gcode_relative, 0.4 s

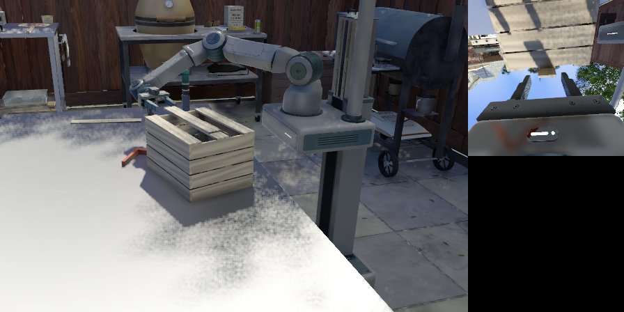R 571 -73 189, -27 96 -5, -96 -27 -1, 62. Base. Camera 855 1555 662, -30 -88 -37, -95 31 2

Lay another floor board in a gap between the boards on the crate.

G91 G1 X-0.8 Y-0.6 Z-2.0 A1.9 B0.5 C0.0 S61.6
